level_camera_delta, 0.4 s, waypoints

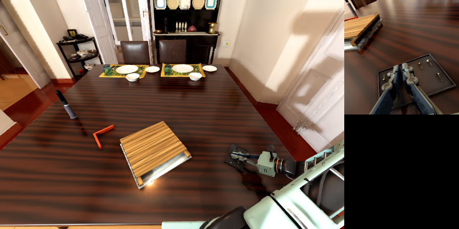R 356 666 416, -65 50 58, 67 0 74, 6. Base. Camera 689, 0 66 76, 100 0 0

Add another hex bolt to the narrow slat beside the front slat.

R500488500500500500499 B500500500
